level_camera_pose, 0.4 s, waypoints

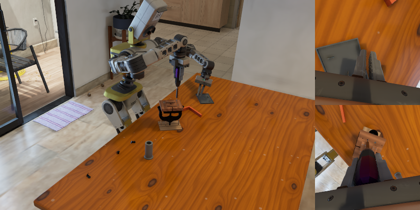R 139 682 1609, 1 100 1, 66 0 -76, 32. L 319 937 1920, -24 94 -25, -93 -16 32, 8. Base. Camera 993, 2 47 88, 100 -3 0
R535670652501600501566500424032 L580734730476594475407484532008 B500500500

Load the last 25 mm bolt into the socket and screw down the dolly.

R535670652501600501565500424022 L598733747500600500400500509009
